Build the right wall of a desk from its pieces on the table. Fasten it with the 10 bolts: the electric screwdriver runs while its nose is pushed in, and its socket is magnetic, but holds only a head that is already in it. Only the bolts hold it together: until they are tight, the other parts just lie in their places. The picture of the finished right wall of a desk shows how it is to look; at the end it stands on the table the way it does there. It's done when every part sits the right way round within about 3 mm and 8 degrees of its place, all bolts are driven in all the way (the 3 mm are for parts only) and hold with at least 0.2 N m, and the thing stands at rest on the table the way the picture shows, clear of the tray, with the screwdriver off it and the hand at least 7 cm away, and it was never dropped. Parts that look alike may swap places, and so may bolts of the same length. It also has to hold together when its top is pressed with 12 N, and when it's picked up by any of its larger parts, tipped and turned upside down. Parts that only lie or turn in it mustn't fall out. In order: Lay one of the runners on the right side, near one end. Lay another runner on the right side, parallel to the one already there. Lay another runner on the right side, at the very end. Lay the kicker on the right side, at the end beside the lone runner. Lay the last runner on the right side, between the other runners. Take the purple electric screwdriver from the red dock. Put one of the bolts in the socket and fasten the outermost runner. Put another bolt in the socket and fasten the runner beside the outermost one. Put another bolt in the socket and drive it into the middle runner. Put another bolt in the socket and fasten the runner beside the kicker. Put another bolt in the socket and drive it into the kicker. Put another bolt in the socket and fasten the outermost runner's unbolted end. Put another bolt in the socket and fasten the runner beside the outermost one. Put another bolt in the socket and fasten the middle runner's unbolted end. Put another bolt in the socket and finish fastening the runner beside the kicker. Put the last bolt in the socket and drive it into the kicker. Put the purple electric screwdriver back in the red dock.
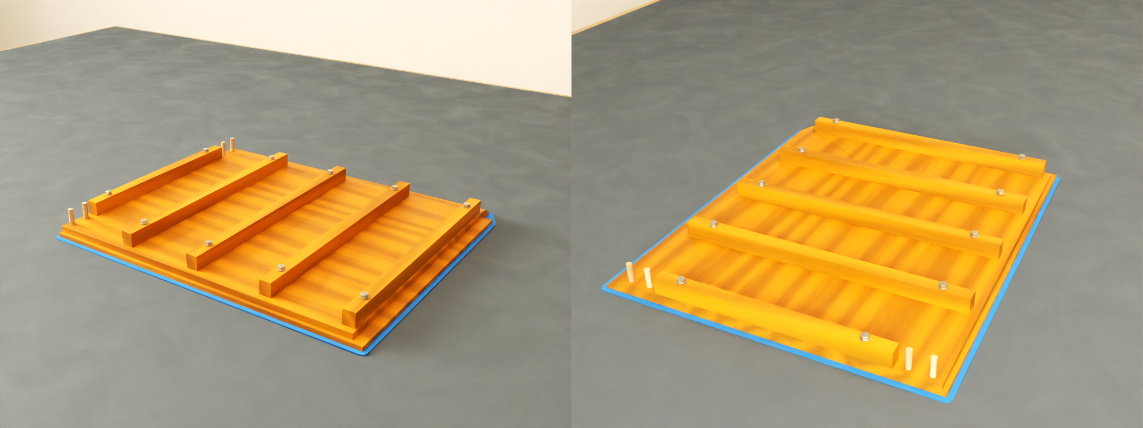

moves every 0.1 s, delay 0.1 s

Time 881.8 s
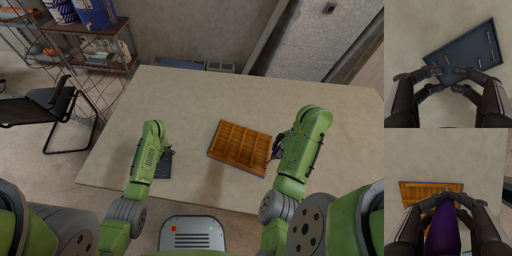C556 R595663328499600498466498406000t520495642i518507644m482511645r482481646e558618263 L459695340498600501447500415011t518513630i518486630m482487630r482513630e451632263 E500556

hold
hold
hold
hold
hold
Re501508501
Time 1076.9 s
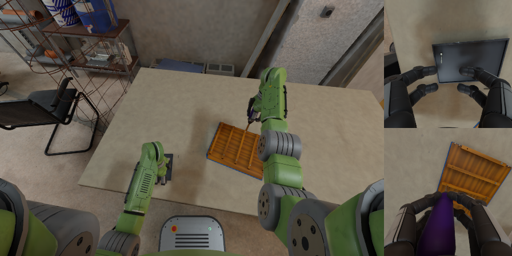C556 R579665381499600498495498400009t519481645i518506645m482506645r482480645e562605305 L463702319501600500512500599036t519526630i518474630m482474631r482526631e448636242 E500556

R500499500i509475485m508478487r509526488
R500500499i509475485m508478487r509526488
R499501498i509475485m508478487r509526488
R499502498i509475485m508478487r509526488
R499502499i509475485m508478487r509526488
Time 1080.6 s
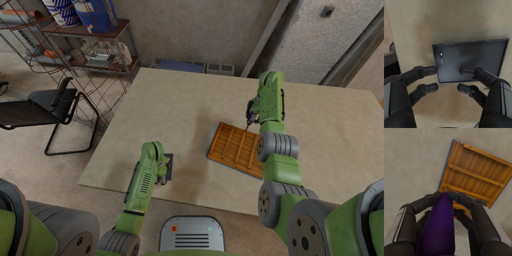C556 R579670382499600499495498400009t519481645i518506645m482507645r482480645e562608305 L463702319501600500512500599036t519526630i518474630m482474631r482526631e449636242 E500556

Ri509475485m508478487r509526488
Ri509475485m508478487r509526488
Ri509475485m508478487r509526488
R500499499i509475485m508478487r509526488
Ri509475485m508478487r509526488
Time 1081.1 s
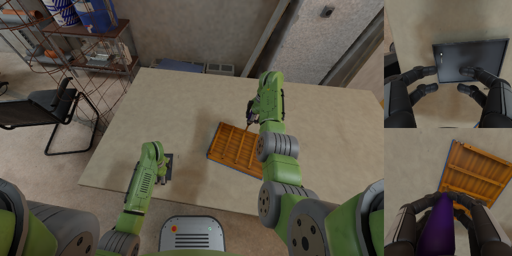C556 R579670381499600498495498400009t519481645i518506645m482506645r482480645e562608305 L463702319501600500512500599036t519526630i518474630m482474631r482526631e449636242 E500556

Ri509475485m508478487r509526488e500508501
Ri509475485m508478487r509526488 Le500500502
Ri509475485m508478487r509526488
Ri509475485m508478487r509526488
Ri509475485m508478487r509526488
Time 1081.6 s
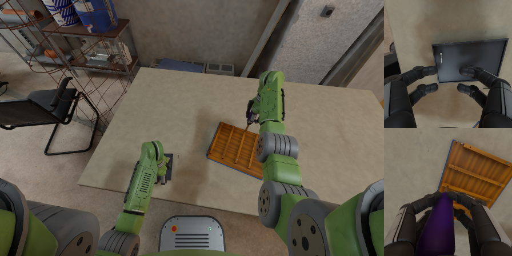C556 R579669381499600499495499400009t519481645i518506645m482506645r482480645e562609305 L463701319501600500512500599036t519526630i518474630m482474631r482526631e449635242 E500556

Ri509475485m508478487r509526488
Ri509475485m508478487r509526488
Ri509475485m508478487r509526488
Ri509475485m508478487r509526488
Ri509475485m508478487r509526488
Ri509475485m508478487r509526488
Ri509475485m508478487r509526488
Ri509475485m508478487r509526488
Ri509475485m508478487r509526488
Ri509475485m508478487r509526488
R499500499i509475485m508478487r509526488
R499502499i509475485m508478487r509526488
R499503499i509475485m508478487r509526488
Ri509475485m508478487r509526488
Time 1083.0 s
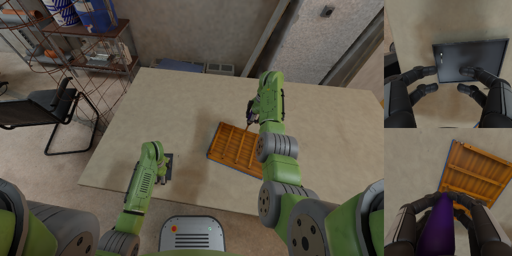C556 R579670382499600499495499400009t519481645i518506645m482506645r482480645e562609305 L463701319501600500512500599036t519526630i518474630m482474631r482526631e449635242 E500556

R500503499i509475485m508478487r509526488
R500504499i509475485m508478487r509526488
Ri509476485m508478487r509526488
Ri509476485m508478487r509526488
R500504499i509476485m508478487r509526488
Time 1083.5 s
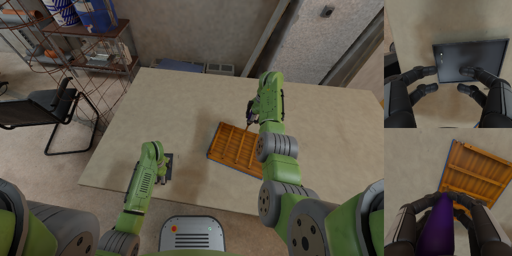C556 R579670382499600499495499400009t519481645i518506645m482506645r482480645e562609306 L463701319501600500512500599036t519526630i518474630m482474631r482526631e449635242 E500556

Ri509476485m508478487r509526488
Ri509476486m508478488r509526488
Ri509476486m508478488r509526488
R499504499i509476486m508478488r509526488
Ri509476486m508478488r509526488
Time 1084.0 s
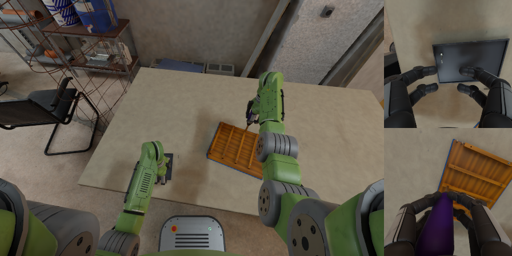C556 R579670382499600499495499400009t519481645i518506645m482506645r482480645e562609306 L463701319501600500512500599036t519526630i518474630m482474631r482526631e449635242 E500556

R500504498i509476486m508478488r509526488
R500504498i509476486m508478488r509526488
Ri509476486m508478488r509526488
Ri509476486m508478488r509526488
Ri509476486m508478488r509526488
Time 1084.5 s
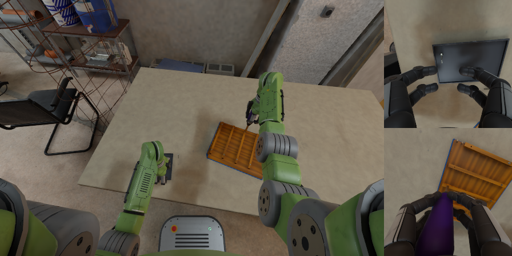C556 R579671382499600499495499400009t519481645i518506645m482506645r482480645e562609306 L463701319501600500512500599036t519526630i518474630m482474631r482526631e449635242 E500556

R500504499i509476486m508478488r509526488
Ri509476486m508478488r509526488
Ri509476486m508478488r509526488
R500504498i509476486m508478488r509526488
Ri509476486m508478488r509526488
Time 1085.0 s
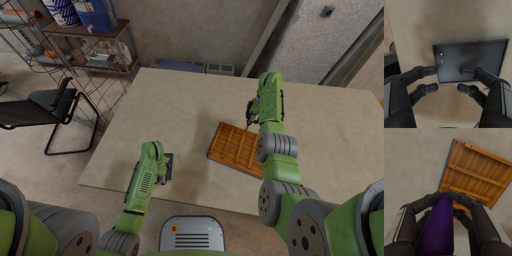C556 R579671382499600499495499400009t519481645i518506645m482506645r482480645e562609306 L463701319501600500512500599036t519526630i518474630m482474631r482526631e449635242 E500556

Ri509476486m508478488r509526488
R500504499i509476486m508478488r509526488
Ri509476486m508478488r509526488
Ri509476486m508478488r509526488
R500504498i509476486m508478488r509526488
